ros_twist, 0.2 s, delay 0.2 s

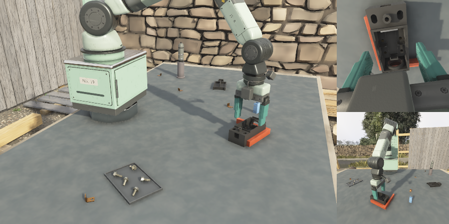R 541 -4 72, 0 0 -100, -94 35 0, 78. Camera 638 -919 476, -36 84 -40, 92 39 -1

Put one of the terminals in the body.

twist: {linear: {x: -0.049, y: 0.101, z: 0.042}, angular: {x: 0.00, y: 0.00, z: 1.24}}
gripper: {position: 0.030}
